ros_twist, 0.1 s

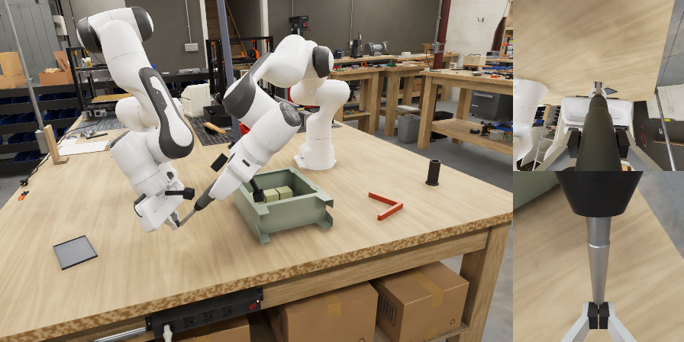R 526 -328 93, 22 37 -90, 87 -50 0, 1. L 595 -209 212, -36 -61 -70, 89 -46 -5, 37. Camera 1413 -333 582, -89 26 -37, 30 95 -5

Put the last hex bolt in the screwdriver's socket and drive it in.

right_twist: {linear: {x: 0.000, y: 0.000, z: 0.000}, angular: {x: 0.00, y: 0.00, z: 0.00}}
right_gripper: {position: 0.000}
left_twist: {linear: {x: 0.000, y: 0.000, z: 0.000}, angular: {x: 0.00, y: 0.00, z: 0.00}}
left_gripper: {position: 0.027}
